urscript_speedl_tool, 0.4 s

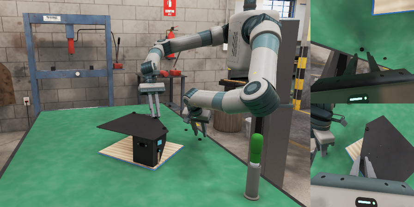R 2 343 1165, 15 84 -52, -96 0 -28, 17. L 235 450 1197, 26 84 48, -88 0 48, 36. Base. Camera 486, 0 24 97, 100 0 0

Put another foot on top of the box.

speedl(in_tool([0.000, 0.000, 0.000, 0.00, 0.00, 0.00]), a=5) # right
rq_move(234) # right
speedl(in_tool([0.011, 0.002, 0.017, 0.00, 0.00, 0.00]), a=5) # left
rq_move(184) # left
set_base([0.000, 0.000, 0.000])
